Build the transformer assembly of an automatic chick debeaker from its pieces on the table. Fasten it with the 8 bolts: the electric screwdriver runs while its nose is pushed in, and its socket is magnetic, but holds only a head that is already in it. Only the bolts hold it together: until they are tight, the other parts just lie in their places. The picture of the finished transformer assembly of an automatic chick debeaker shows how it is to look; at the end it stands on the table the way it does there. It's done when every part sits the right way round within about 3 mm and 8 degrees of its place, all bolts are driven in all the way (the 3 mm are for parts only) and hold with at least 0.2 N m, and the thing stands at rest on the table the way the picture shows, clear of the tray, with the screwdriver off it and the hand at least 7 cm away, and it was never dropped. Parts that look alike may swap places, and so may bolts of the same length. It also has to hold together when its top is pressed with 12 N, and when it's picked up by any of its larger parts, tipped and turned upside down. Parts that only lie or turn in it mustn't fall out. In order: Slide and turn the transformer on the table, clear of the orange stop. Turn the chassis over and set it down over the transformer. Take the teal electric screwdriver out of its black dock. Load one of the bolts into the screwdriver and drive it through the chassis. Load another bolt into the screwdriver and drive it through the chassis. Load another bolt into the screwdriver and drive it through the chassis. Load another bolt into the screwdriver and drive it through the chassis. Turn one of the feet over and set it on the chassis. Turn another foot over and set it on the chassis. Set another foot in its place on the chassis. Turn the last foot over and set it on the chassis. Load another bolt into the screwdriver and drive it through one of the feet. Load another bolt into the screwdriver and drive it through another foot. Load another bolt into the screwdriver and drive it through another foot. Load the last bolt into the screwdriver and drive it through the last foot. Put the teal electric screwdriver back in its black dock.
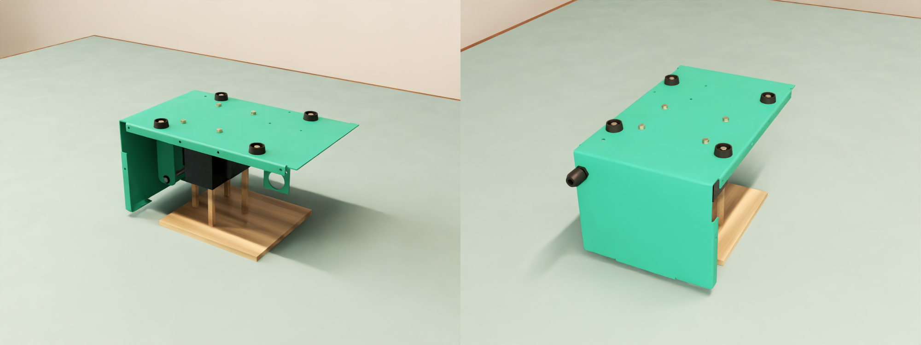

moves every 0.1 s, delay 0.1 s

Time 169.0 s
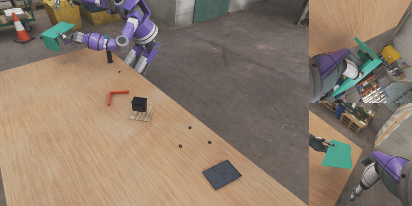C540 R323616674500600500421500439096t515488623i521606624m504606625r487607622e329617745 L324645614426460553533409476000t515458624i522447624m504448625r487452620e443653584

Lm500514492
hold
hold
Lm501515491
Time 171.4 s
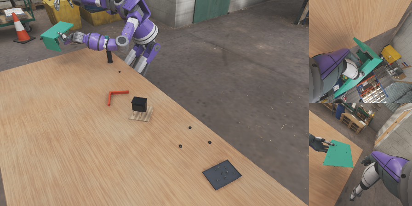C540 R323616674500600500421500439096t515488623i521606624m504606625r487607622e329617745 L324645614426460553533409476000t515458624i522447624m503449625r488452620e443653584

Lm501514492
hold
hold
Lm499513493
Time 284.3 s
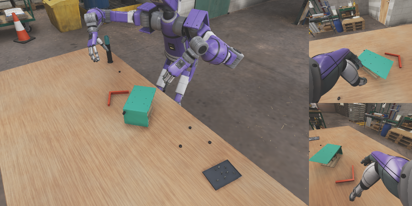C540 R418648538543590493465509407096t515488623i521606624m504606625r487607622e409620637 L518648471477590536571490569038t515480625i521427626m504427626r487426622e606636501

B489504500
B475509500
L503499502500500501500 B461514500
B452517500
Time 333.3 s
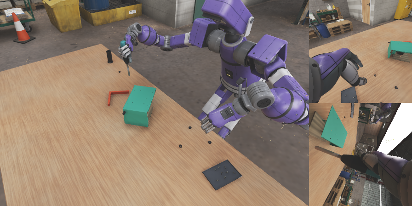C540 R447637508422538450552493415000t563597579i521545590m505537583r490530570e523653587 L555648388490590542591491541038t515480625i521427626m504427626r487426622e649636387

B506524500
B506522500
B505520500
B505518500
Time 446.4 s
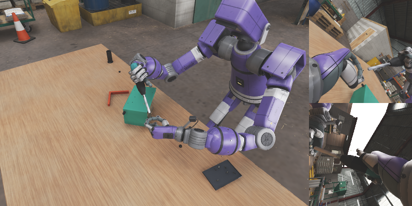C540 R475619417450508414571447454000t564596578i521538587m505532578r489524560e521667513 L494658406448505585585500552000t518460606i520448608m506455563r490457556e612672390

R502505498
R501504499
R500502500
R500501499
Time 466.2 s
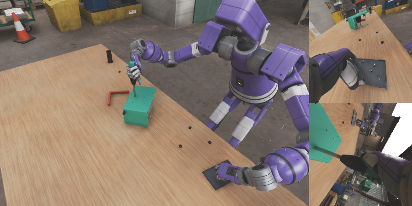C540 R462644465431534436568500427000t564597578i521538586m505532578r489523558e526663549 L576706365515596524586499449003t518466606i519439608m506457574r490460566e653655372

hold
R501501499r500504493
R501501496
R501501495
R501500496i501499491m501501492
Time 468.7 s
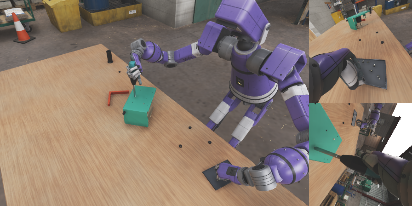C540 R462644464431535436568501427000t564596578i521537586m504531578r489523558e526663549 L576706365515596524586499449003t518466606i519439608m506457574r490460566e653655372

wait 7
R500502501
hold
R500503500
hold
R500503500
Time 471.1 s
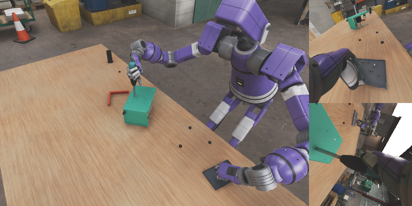C540 R462645464431535436568501427000t564597578i521537586m504531577r489523558e526664549 L576706365515596524586499449003t518466606i519439608m506457574r490460566e653655372

hold
hold
hold
hold
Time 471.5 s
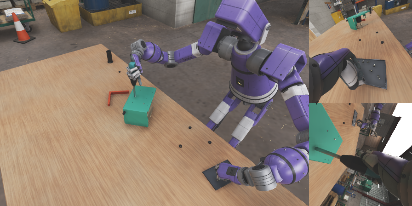C540 R462645464431535436568501427000t564597578i521537586m504531577r489523558e526664549 L576706365515596524586499449003t518466606i519439608m506457574r490460566e653655372

hold
hold
hold
hold
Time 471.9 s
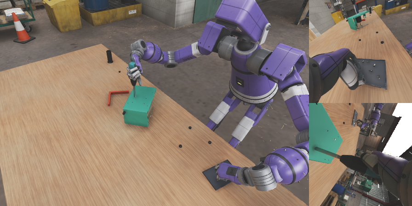C540 R462645464431535436568501427000t564597578i521537586m504531577r489523558e526664549 L576706365515596524586499449003t518466606i519439608m506457574r490460566e653655372

hold
hold
hold
hold
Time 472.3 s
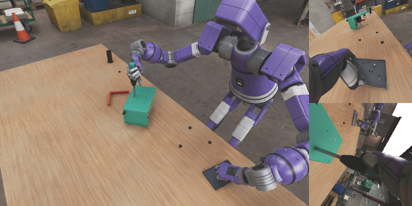C540 R462645464431535436568501427000t564597578i521537586m504531578r489523558e526664549 L576706365515596524586499449003t518466606i519439608m506457574r490460566e653655372

hold
R499503501
hold
R500503500
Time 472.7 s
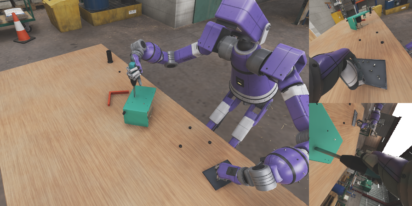C540 R462645464431535436568501427000t564597578i521537586m504531578r489523558e526664549 L576706365515596524586499449003t518466606i519439608m506457574r490460566e653655372

R500503500
hold
R499503500i500499491
hold
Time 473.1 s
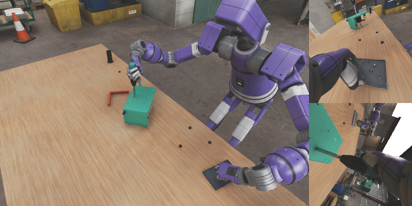C540 R462646464432535436569501427000t564596578i521537586m504532578r488523558e526664549 L576706365515596524586499449003t518466606i519439608m506457574r490460566e653655372

hold
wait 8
R500501500
R500499500
R500498500
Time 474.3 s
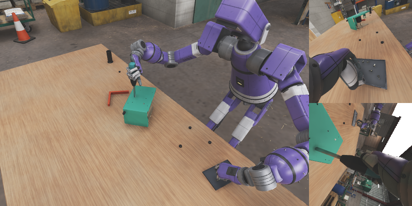C540 R462646464431535436568501427000t564596578i521537586m504531578r488523557e526664549 L576706365515596524586499449003t518466606i519439608m506457574r490460566e653655372

hold
hold
hold
hold
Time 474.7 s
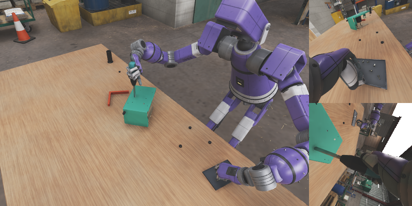C540 R462645464431535436568501427000t564596578i521537586m504531578r488523558e526664549 L576706365515596524586499449003t518466606i519439608m506457574r490460566e653655372

R499500500
hold
R500500500
hold
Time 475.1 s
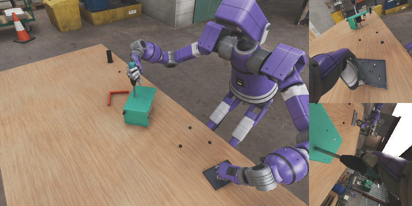C540 R462645464431535436568501427000t564596578i521537586m504531578r489523558e526664549 L576706365515596524586499449003t518466606i519439608m506457574r490460566e653655372

hold
hold
hold
hold
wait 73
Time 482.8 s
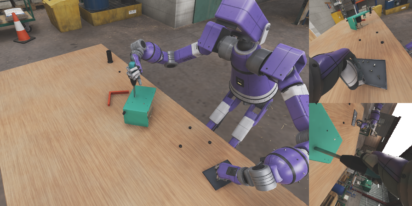C540 R462645464431535436568501427000t564596578i521537586m504531578r489523558e526664549 L576706365515596524586499449003t518466606i519439608m506457574r490460566e653655372

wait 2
L502503504
L507507513
L509511517
L507512514
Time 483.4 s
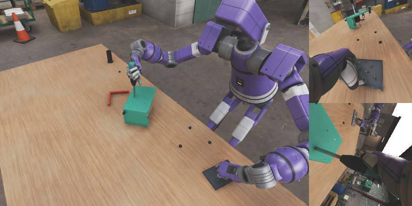C540 R462645464431535436568501427000t564596578i521537586m504531578r489523558e526664549 L578708368515596523586499449003t518466606i519439608m506457574r490460566e655655372

L504511509500500500500
L501507503
L500505501
L500504500
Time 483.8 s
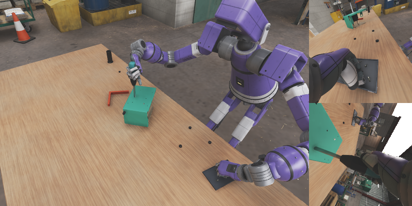C540 R462645464431535436568501427000t564596578i521537586m504531578r489523558e526664549 L580712371515596523586499449003t518466606i519439608m506457574r490460566e658656374

hold
Li499500500
Lt499500500
hold
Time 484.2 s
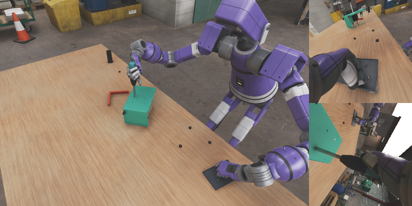C540 R462645464431535436568501427000t564596578i521537586m504531578r489523558e526664549 L580712371515596524586499449003t518466606i518440608m506457574r490460566e658656374

hold
hold
Lt500501501
hold
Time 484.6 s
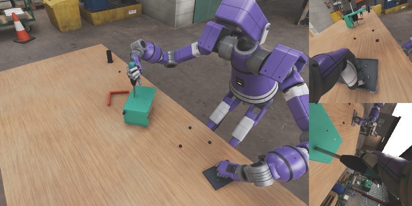C540 R462645464431535436568501427000t564596578i521537586m504531578r489523558e526664549 L580712371515596523586499449003t517466606i518440607m506457574r490460566e658656374

Lt500496501i500504501
hold
Lt500496500i501505500
Li501505500
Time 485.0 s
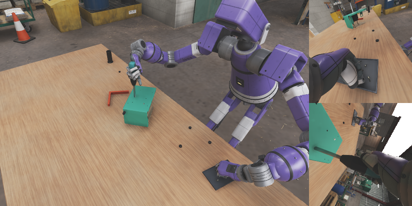C540 R462645464431535436568501427000t564596578i521537586m504531578r489523558e526664549 L579712371515596523586499449000t518463607i518443608m506457574r490460566e658656374

Lt500499500i501505500
Lt500499500i500504500
Lt500497500
Lt500497500
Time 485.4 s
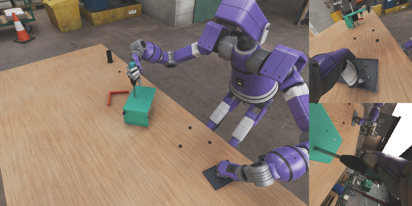C540 R462645464431535436568501427000t564596578i521537586m504531578r489523558e526664549 L580712371515596523586499449000t518461606i519448608m506457574r490460566e658656374

Lt500501500
Lm500500499r500500499
Li500501499
Li500501499m500500498
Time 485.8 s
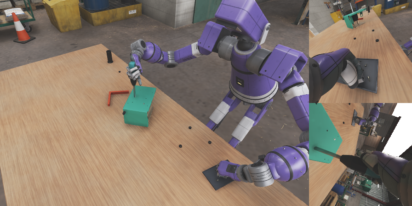C540 R462645464431535436568501427000t564596578i521537586m504531578r489523558e526664549 L580712371515596523586499449000t518461606i519448608m506457574r490460566e658656374

hold
Li500501500
hold
hold
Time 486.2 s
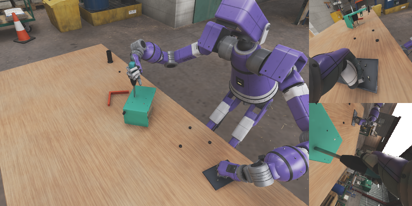C540 R462645464431535436568501427000t564596578i521537586m504531578r489523558e526664549 L580713371515596523586499449000t518462606i519448608m506457572r490460565e658656374

Lt500498499i500502499m500500499r500500499
L500499500m500500498r500500498
L500497500m500500497r500500497
L499496500
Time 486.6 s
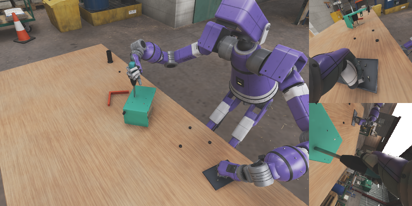C540 R462645464431535436568501427000t564596578i521537586m504531578r489523558e526664549 L580712371515596523586499449000t518462606i519449608m506457571r490460563e658656374

L500495500r500499498
L500494500m500500499
L500495501
L500497501
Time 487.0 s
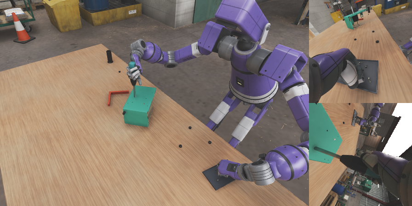C540 R462645464431535436568501427000t564596578i521537586m504531578r489523558e526664549 L580710371515596523586499449000t518462606i519449608m506456569r490459561e658656373

hold
hold
hold
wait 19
R500498500 L499497500500499500500
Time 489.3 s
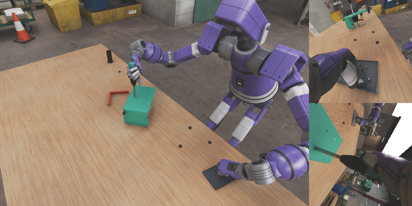C540 R462645464431535436568501427000t564596578i521537586m504531578r489523558e526664549 L580710372515596523586499449000t518462606i519449608m506456569r490459561e658655373

R500494500 L497488501500495500500
R500489501 L492480503500490500500
R501483501 L485478506500485500500
R501482500500500499500 L479480509500483501500e503491497
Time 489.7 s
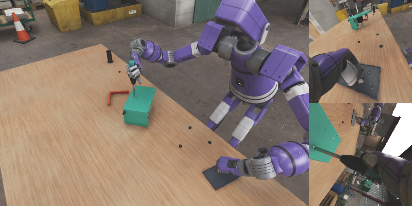C540 R462642464431534436568501427000t564596578i521537586m504531578r489523558e525663549 L577704373513596525591499458000t518462606i519449608m506456569r490459561e660653373

R501481497499500499500 L476481510500482501500
R502479494498499499500 L474481510501482501500
R504477491497499498500 L471481511504483501500
R504476489496499497500 L469481512508484502500
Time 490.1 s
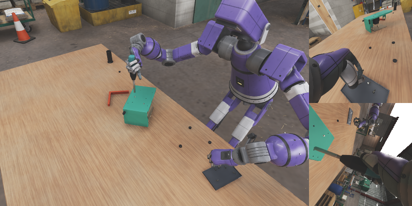C540 R463633462432533435569498427000t564596578i521537586m504531578r489523558e522660547 L565695377505596528599500484000t518462606i519449608m506456569r490459561e660651372

R503477488495498497500 L469482512511488503500
R504476487495498497500 L468483511514490504500
R504476487495498497500 L469485511516491504500
R504477487495498497500 L470486510516492504500
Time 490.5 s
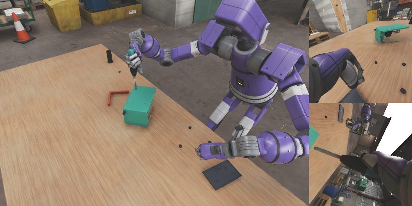C540 R464623457435531431570490429000t564596578i521537586m504531578r489523558e519657542 L551687383495589545600505502000t518462606i519449608m506456569r490459561e652655372

R505477486494498497500 L470486510515493504500
R505479484494498496500 L470485510516493505500
R506487481494498496500 L471485510516493505500
R507493478493498496500 L471485511515493504500
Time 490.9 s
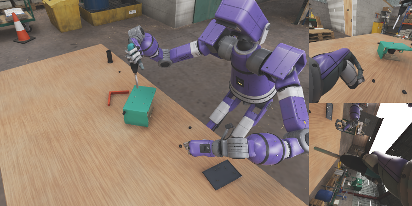C540 R466614450439527426572480433000t564596578i521537586m504531578r489523558e515654536 L538680388484575564599509515000t518462606i519449608m506456569r490459561e642660374

R507499476492498496500 L470486512515493504500
R506503477492498496500 L471487512516493505500
R506505477492498496500 L471486512516493505500
R507504476492497496500 L471485512516493504500e482508507
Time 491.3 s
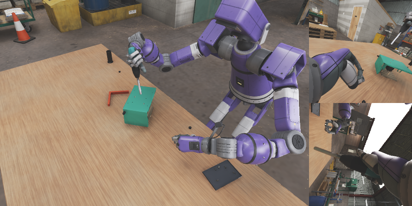C540 R469614439442521421572468439000t564596578i521537586m504531577r489523558e516658528 L524673394472556578596510527000t518462606i519449608m506456569r490459561e633664377

R507504475493497496500 L470485511515492504500
R507505475493498495500 L470486511516492504500
R507504476493498496500 L470486512516493505500
R506505477493498496500 L469486514516493505500
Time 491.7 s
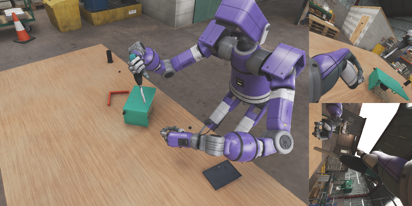C540 R472616428447515417572457446000t565596578i521537586m504531577r489523558e518664519 L510666400461534586592507539000t518462606i519449608m506456569r490459561e624668381

R505503480494498496500 L470487513515493504500
R505503482494498497500 L471487512515493504500
R505502485495499497500 L476490509513493503500
R504502489497499498500 L483494507510495502500
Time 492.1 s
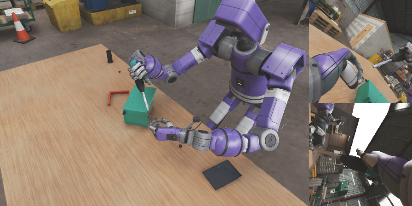C540 R474618419450509414571448453000t565596578i521537586m504531577r489523557e522668511 L497659405451512587587502549000t518462606i519449608m506456569r490459561e614672388

R502500494 L491496505
L498499501501499501500
hold
hold
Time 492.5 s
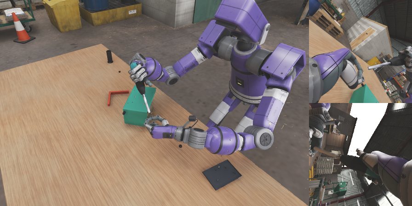C540 R475618417450508414571447454000t565596578i521537586m504531577r489523557e523669508 L494658407448505585586500552000t518462606i519449608m506456569r490459561e611673391

L500500500
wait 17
R501499500e496496510
Re491490521
Re488486526
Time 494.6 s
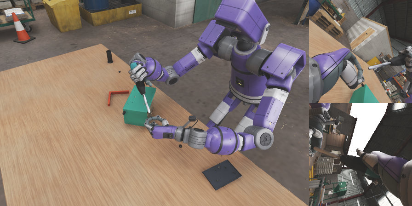C540 R475618417450508414571446454000t565596578i521537586m504531577r489523557e522668509 L494658407448505585586500552000t518462606i519449608m506456569r490459561e611673391

Re488485525
Re488483524
Re490483521
hold
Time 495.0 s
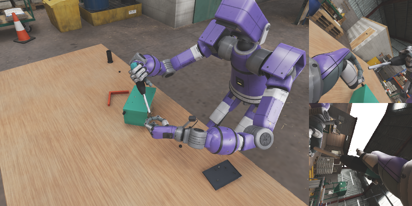C540 R475618417450508414571447454000t565596578i521537586m504531577r489523557e517662520 L494658407448505585586500552000t518462606i519449608m506456569r490459561e611673391

Re498496504
R500500500
hold
hold
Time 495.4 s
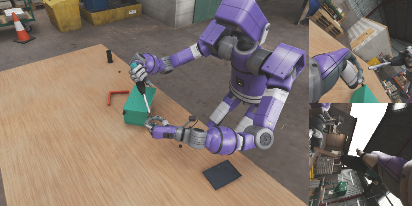C540 R475618417450508414571447454000t565596578i521537586m504531577r489523557e516660523 L494658407448505585586500552000t518462606i519449608m506456569r490459561e611673391

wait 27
Lt501498500
hold
hold
hold
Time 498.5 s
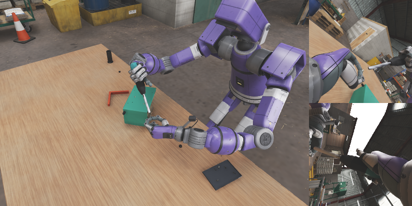C540 R475618417450508414571447454000t565596578i521537586m504531577r489523557e516660523 L494658407448505585586500552000t518461606i519449608m506456569r490459561e611673391

hold
hold
hold
Lt500498499
hold
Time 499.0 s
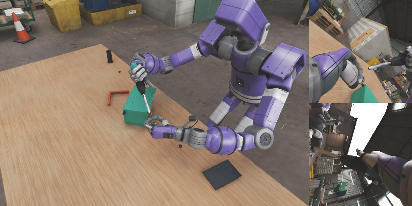C540 R475618417450508414571447454000t565596578i521537586m504531577r489523557e516660523 L494658407448505585586500552000t518461606i519449608m506456569r490459561e611673391

hold
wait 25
R501501499
R503505496
R503507495
